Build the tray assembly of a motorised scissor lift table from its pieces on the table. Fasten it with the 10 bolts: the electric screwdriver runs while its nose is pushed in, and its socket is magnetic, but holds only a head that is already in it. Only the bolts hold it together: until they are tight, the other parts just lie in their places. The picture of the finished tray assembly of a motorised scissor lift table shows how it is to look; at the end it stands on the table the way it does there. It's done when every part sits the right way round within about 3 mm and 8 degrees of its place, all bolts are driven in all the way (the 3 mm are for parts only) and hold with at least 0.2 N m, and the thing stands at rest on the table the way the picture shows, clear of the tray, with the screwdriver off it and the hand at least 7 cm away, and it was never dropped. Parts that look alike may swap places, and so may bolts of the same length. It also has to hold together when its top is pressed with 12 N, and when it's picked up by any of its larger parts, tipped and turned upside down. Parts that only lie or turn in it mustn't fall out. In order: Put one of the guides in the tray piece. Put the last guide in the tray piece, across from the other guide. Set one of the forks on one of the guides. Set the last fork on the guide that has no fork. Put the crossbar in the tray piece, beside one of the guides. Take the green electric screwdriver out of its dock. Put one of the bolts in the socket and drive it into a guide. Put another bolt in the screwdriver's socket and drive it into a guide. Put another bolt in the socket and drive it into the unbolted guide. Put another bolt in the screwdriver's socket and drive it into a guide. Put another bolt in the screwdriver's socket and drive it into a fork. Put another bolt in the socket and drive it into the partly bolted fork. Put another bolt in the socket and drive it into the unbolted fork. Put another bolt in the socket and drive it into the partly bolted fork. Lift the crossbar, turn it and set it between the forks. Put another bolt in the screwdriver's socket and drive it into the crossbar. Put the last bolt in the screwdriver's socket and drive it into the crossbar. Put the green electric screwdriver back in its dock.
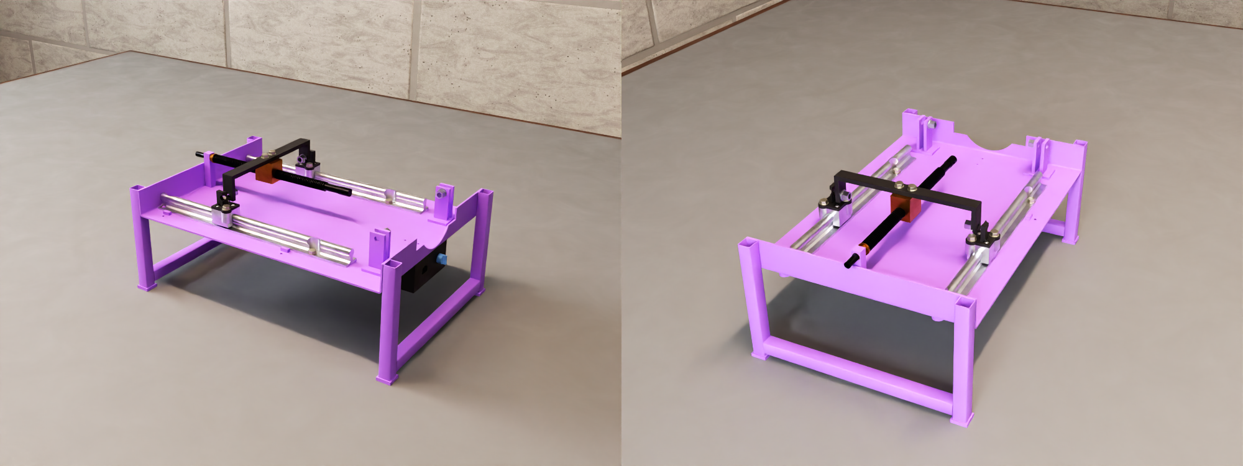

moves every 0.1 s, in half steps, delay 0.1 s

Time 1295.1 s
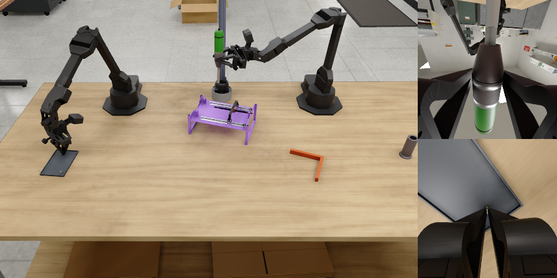C539 R351738519505600502430502571002 L505664578404493472529496404036

R517400481494494510500
R547404484499488518500
R578420489503482528500
R604430488505474538500
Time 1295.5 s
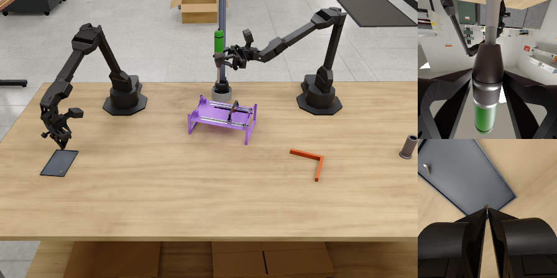C539 R355728519500600505428497570002 L505664578404493472529496404036

R622436492504470546500
R628436494498466552500
R628436496490466554500
R628434494480464553500
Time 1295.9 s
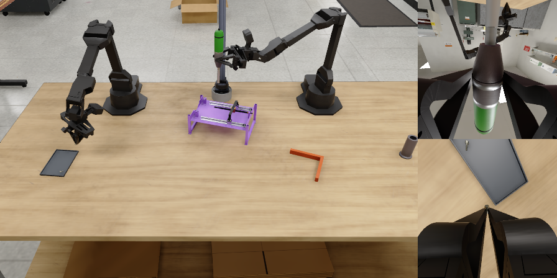C539 R372722518479597507423479560002 L505664578404493472529496404036

R628436494472462549500
R628438496463460543500
R630440500459458537500
R632440501455456532500
